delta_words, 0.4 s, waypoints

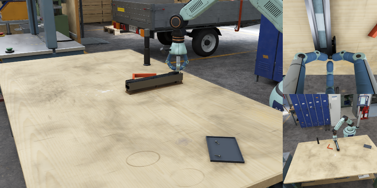R 181 427 1519, -1 100 0, 5 0 100, 14, tips 0 -15 133, 13 7 132, -13 8 133. Base. Camera 489, 0 34 94, 100 1 0

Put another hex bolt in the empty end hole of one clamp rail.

R left 2 up 19 near 1 close 1t500500500i500500499m500500500 B500500500
